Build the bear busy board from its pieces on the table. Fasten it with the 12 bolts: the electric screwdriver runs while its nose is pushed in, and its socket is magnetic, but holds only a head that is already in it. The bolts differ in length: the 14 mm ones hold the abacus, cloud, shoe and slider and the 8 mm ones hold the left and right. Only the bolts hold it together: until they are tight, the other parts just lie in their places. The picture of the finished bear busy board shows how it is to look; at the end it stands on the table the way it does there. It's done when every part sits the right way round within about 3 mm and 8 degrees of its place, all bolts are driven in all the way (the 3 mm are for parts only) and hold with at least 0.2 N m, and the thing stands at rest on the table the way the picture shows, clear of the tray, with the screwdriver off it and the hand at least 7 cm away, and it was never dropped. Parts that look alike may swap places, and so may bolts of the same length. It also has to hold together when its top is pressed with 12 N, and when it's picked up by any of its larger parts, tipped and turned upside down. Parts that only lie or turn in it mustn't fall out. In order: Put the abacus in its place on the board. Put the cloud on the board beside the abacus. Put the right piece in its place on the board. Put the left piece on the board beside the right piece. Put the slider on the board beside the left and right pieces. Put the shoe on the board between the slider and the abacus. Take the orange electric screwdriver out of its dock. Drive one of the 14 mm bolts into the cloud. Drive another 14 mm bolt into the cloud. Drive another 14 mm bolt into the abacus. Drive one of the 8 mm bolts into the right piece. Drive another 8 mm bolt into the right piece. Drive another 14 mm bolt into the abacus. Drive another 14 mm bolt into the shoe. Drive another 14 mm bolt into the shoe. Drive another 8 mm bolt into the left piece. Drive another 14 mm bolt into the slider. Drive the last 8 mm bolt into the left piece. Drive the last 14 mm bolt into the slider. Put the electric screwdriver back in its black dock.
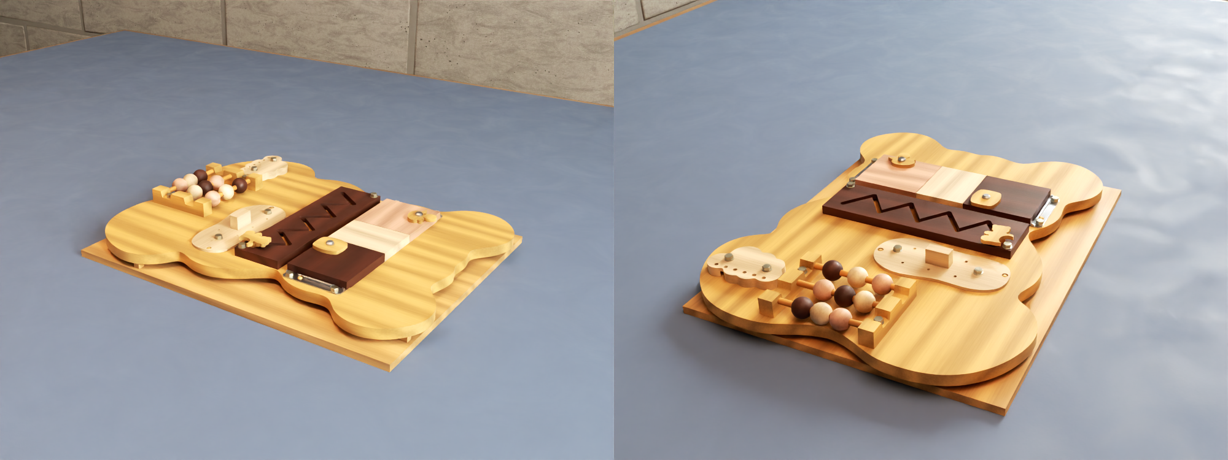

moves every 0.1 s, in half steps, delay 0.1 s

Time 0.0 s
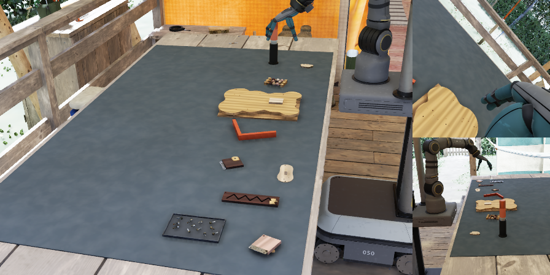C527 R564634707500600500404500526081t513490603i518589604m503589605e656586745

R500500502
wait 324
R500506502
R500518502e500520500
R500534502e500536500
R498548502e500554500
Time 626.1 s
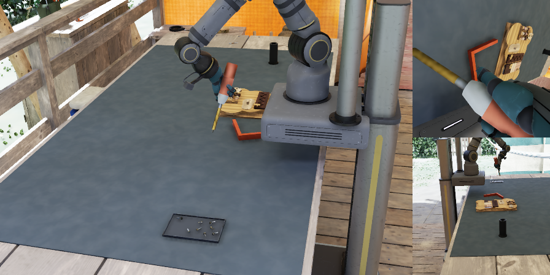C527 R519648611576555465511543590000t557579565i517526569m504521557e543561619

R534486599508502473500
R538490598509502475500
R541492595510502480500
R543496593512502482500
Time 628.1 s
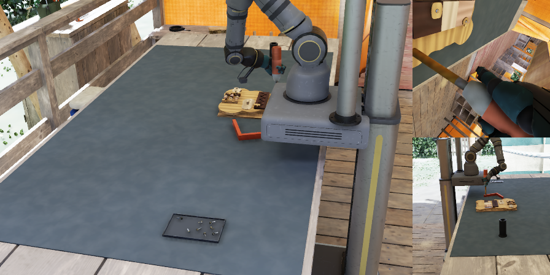C527 R568661687585537461538509592000t558579565i517526569m504521557e529571643

hold
R503510505
hold
R500498502502500502500
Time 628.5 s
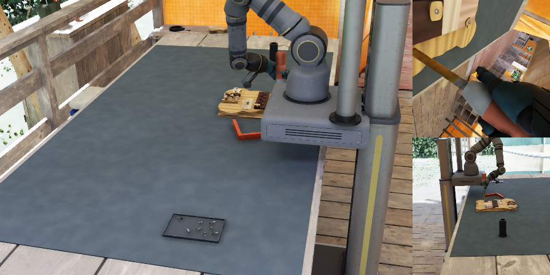C527 R571667690584538461539508592000t558579565i517526569m504521557e526576646

R500498502
hold
hold
hold
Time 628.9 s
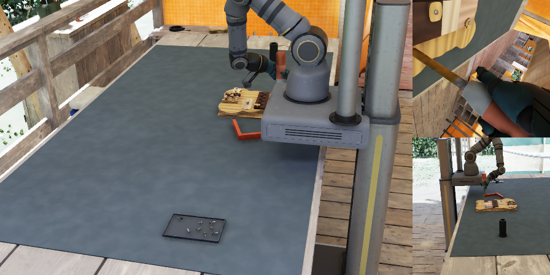C527 R571667690584538461539508592000t558579565i517526569m504521557e526576646

hold
hold
hold
hold
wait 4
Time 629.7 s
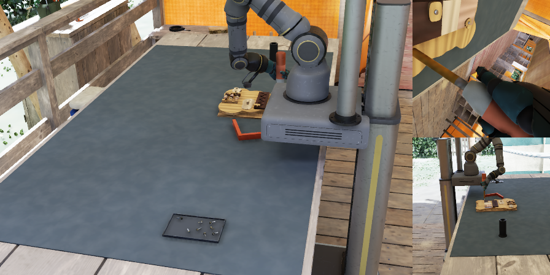C527 R571667690584538461539508592000t558579565i517526569m504521557e526576646

hold
hold
hold
hold
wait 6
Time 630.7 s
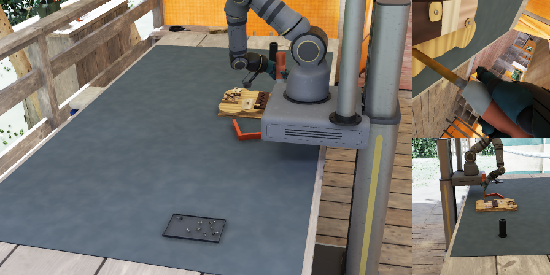C527 R571667690584538461539508592000t558579565i517526569m504521557e526576646

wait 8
R498502500
R496504499502500502500
R496508499
R496510499
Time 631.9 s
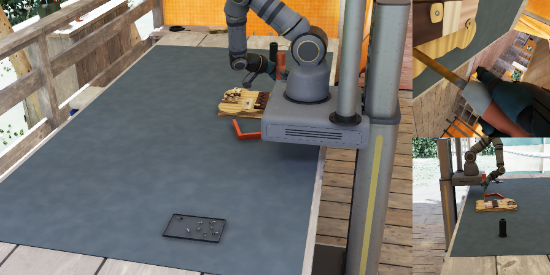C527 R571668690584539462539508592000t558579565i517526569m504521557e526576646

R498512500
R498510502
R500510502
R500510500
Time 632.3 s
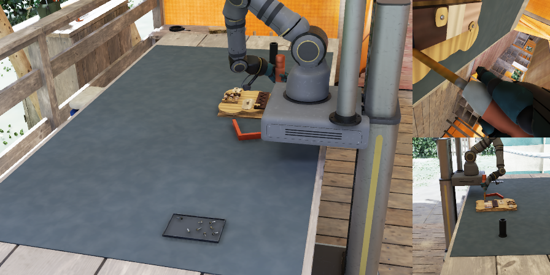C527 R571670690584539462539508592000t558579565i517526569m504521557e525578647

R500512500
R500496500
hold
hold
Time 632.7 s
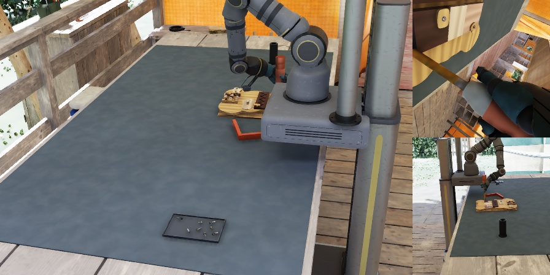C527 R571670690583540462539508592000t558579565i517526569m504521557e524579647

hold
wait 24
R498500500
R498502500
R498504500
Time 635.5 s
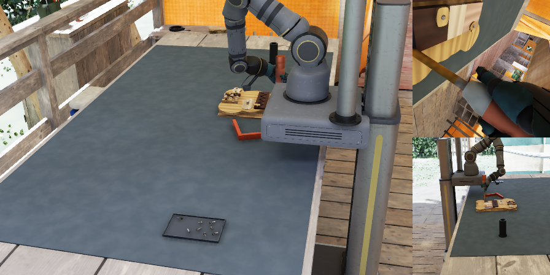C527 R571670690584539462539508592000t558579565i517526569m504521557e524578647

R500504502
R500504502
R498502500
hold
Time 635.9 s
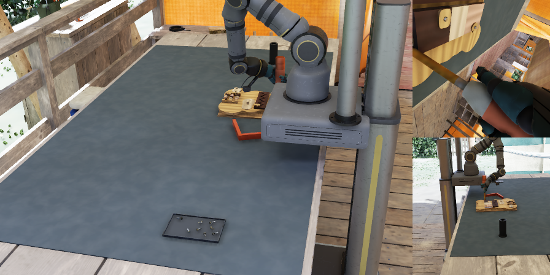C527 R571671690584539462539508592000t558579565i517526569m504521557e524579647

hold
R498500500
hold
R500500502
R500502502
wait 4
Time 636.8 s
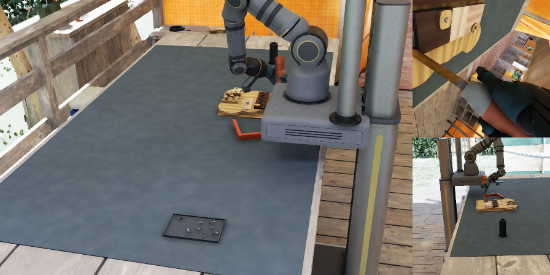C527 R571671690584539462539508592000t558579565i517526569m504521557e524579647

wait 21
R500504502
R500506502
hold
R498504500
hold
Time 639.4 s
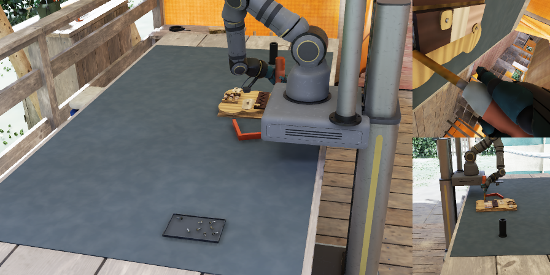C527 R571672690584540462539508592000t558579565i517526569m504521557e523580648

hold
hold
hold
R500504502
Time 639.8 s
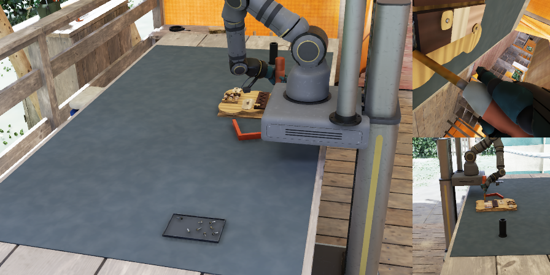C527 R571672690583540462539508592000t557579565i517526569m504521557e523580647

hold
hold
hold
hold
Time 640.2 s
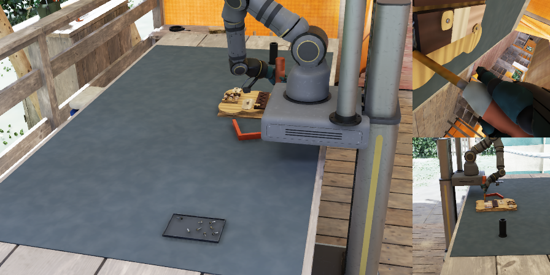C527 R571672690583540462538508592000t557579565i517526569m504521557e523580648

hold
hold
R498504500
hold
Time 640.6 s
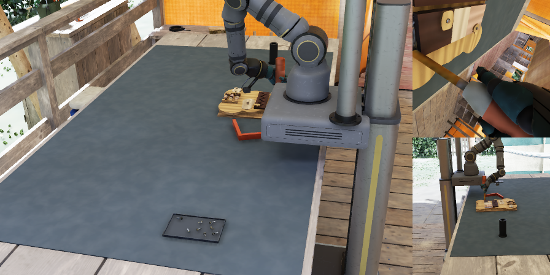C527 R571672690583540462538508592000t558579565i517526569m504521557e523580648

hold
hold
hold
hold
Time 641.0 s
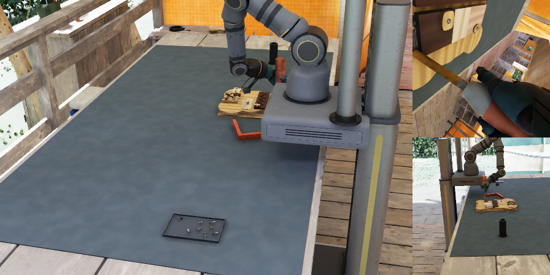C527 R571673690583540462539508592000t557579565i517526569m504521557e523580648

hold
R498504502
hold
hold
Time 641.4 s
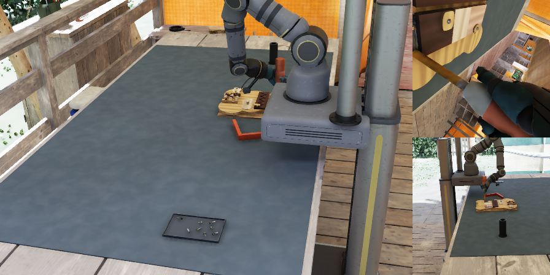C527 R571673690583540462539507592000t557579565i517526569m504521557e523580648

hold
hold
hold
hold
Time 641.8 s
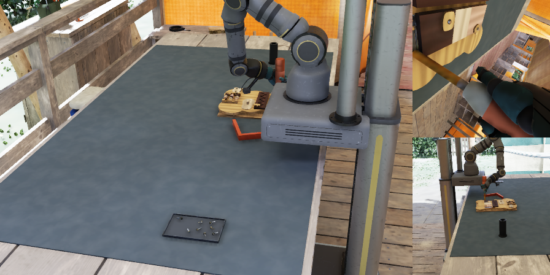C527 R571673690583540462539508592000t557579565i517526569m504521557e523580648

hold
R498504502
hold
hold
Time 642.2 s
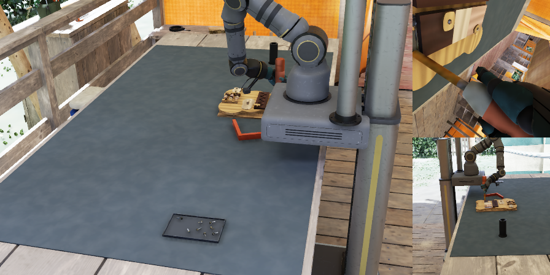C527 R571673690584540462538508592000t558579566i517527569m504521557e523580648

hold
hold
hold
R500504502
hold
hold
R498504502
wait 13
R500500502500498500500
R500496502500496500500
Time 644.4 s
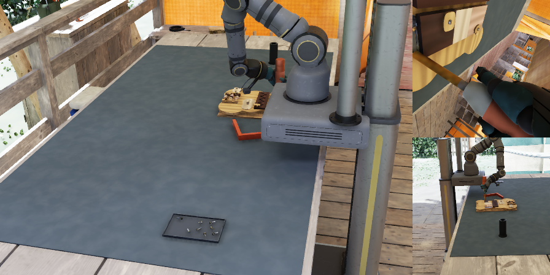C527 R571673690583540462539508592000t558579566i517527569m504521557e523581648

R498492502
R498492502498496498500
R498492502
R498488502
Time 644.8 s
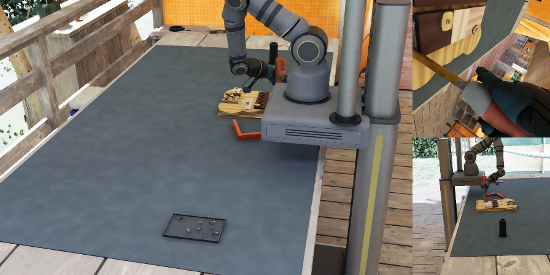C527 R571672690584540463537508593000t558579566i517527569m504521557e523580647

R500486500
R500486500
R500490500
R500492502
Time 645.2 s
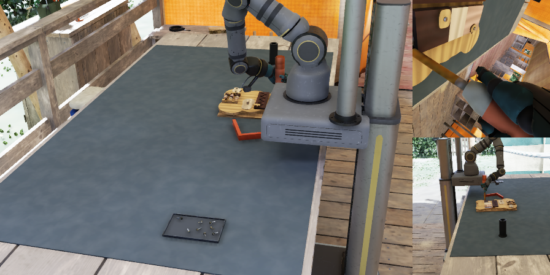C527 R571670690585539464536508593000t558579565i517527569m504521557e524578646

hold
hold
hold
hold
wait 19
